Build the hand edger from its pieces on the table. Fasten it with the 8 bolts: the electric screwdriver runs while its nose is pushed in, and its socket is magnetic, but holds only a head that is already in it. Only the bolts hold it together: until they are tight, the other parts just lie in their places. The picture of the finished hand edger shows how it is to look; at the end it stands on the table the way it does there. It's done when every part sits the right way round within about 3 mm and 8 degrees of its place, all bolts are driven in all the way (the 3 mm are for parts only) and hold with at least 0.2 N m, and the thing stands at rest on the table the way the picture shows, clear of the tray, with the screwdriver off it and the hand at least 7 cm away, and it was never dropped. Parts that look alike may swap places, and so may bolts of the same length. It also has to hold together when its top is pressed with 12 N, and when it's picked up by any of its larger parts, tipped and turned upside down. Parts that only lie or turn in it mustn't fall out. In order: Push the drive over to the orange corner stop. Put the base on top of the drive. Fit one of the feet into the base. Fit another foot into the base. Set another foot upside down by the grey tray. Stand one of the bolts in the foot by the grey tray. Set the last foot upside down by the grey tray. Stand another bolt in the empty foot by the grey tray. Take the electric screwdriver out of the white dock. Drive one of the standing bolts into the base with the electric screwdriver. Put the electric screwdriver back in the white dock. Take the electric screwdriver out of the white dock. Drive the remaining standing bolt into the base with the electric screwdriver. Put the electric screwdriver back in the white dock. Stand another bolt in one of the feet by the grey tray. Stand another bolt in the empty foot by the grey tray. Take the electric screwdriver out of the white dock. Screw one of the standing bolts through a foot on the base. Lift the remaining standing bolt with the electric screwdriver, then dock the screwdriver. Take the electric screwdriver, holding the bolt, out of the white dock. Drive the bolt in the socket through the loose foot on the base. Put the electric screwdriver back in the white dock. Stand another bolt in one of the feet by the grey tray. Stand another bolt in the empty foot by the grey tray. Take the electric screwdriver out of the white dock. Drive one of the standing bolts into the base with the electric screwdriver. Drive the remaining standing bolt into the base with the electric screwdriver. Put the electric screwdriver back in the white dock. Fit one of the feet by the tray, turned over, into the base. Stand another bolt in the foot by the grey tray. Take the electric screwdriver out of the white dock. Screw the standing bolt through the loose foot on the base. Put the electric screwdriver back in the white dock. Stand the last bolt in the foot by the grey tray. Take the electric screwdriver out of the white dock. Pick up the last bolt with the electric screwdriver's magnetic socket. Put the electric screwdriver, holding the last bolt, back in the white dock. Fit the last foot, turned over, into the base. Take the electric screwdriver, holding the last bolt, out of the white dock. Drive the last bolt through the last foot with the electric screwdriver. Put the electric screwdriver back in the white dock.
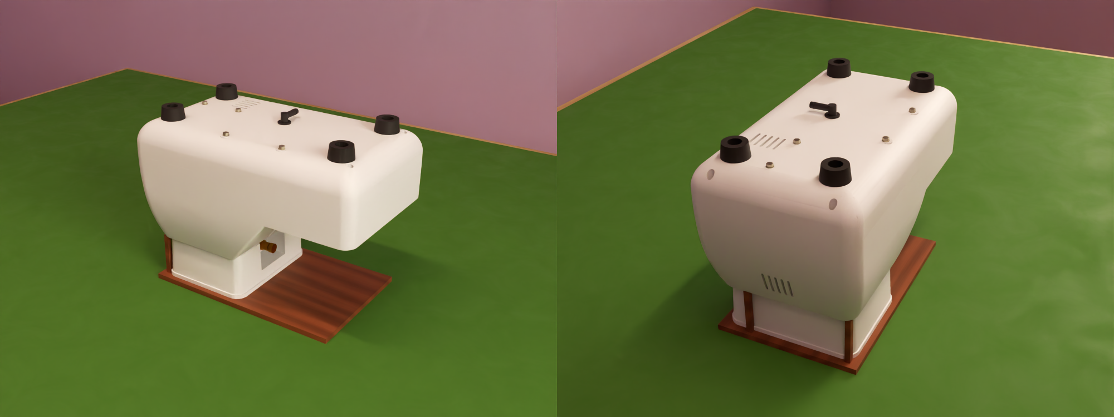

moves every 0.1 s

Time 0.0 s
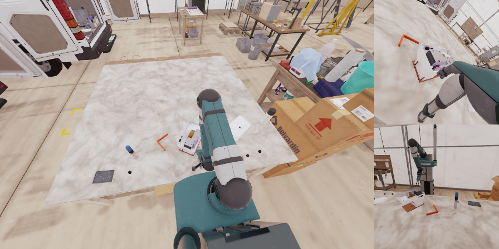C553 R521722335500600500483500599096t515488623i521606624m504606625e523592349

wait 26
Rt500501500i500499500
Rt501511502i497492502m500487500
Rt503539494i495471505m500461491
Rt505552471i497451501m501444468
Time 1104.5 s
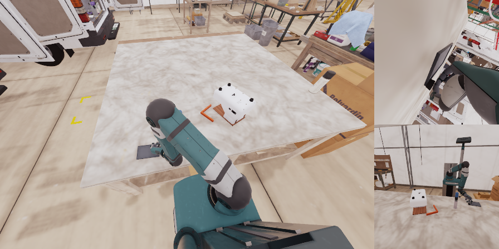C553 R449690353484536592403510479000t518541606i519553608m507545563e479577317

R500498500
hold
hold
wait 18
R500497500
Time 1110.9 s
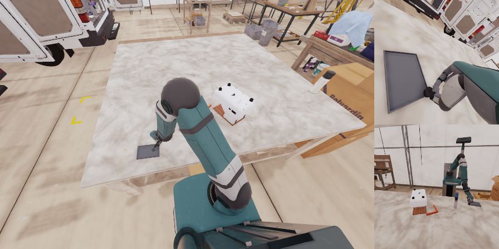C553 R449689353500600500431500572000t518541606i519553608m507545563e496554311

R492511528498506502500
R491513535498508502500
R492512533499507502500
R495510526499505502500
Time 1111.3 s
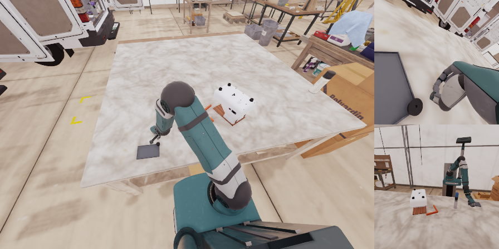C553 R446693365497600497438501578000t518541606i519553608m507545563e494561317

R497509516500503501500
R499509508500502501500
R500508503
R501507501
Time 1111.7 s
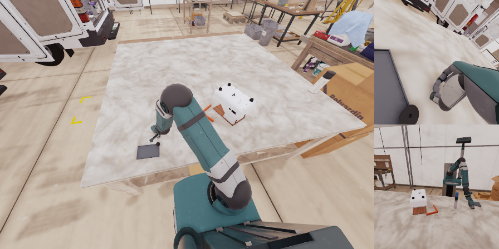C553 R445697370496600497441500580000t518541606i519553608m507545563e492566321

R501505500
hold
R500500500
hold
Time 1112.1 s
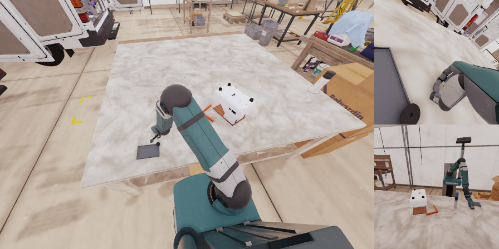C553 R445698370496600497441500580000t518541606i519553608m507545563e492567321

hold
Rt500503498
Rt500502499i501498499m500500501
Rt500501499i500499499
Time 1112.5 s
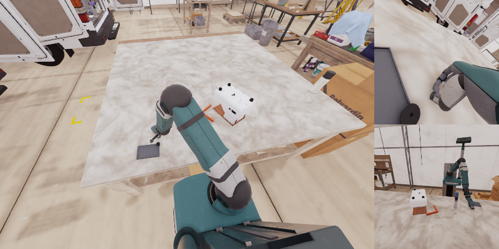C553 R445698370496600497441500580000t518541606i519553608m507545563e492567321

Rt500501500i499500500m500500499
Rt500498500i499502500m500500499
Rt500497500i500503500
Rt500498500i500502500
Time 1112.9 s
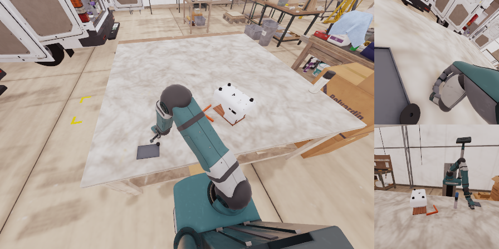C553 R445698370496600497440500580000t518539606i519556608m507545562e492567321

Rt500499500i500502500m500499505
Rt500497500i500503500m500498507
Rt500496500m500499508
Rm500500506
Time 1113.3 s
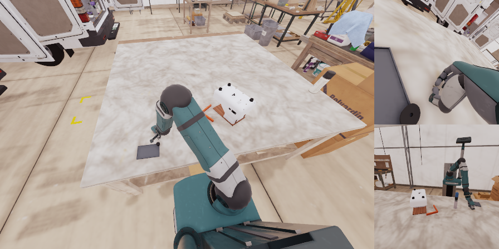C553 R445698370496600497440500580000t518536606i519558608m507543569e492567321

Ri499501500m500500505
hold
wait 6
R500499500
R500494500
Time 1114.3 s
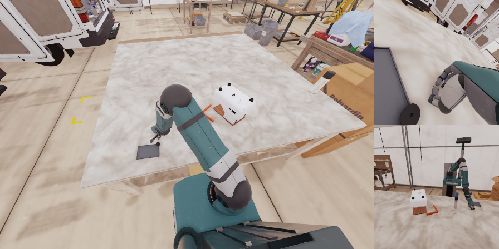C553 R445698370496600497440500580002t518535606i518559608m507543574e492567321

R500488501i500501500
R503485503502499500500
R507486506504497499500t500499501
R507489508505497499500
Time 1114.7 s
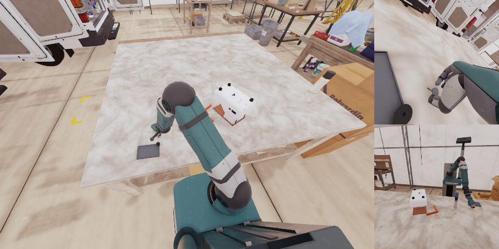C553 R446693371496600500439498579003t518534606i518560608m507543574e494563320

R506493507504498500500
R504497505503499500500
hold
hold
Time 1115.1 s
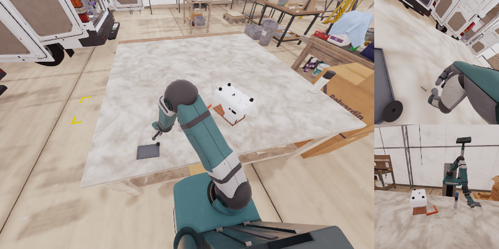C553 R448691373497600504437495578003t518534607i518560608m507543574e496562320

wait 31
R500501499
R497505496500499500500
R494509494500498500500
R494511494500498500500
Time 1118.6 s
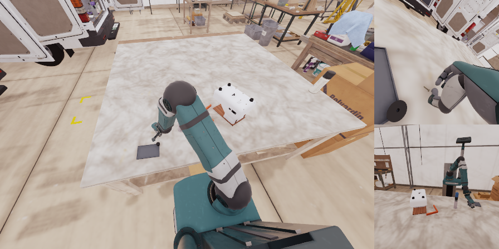C553 R447693372497600504436495577003t518534607i518560608m507543574e494563320

R497511495
R499511497
R499509500
R499506500
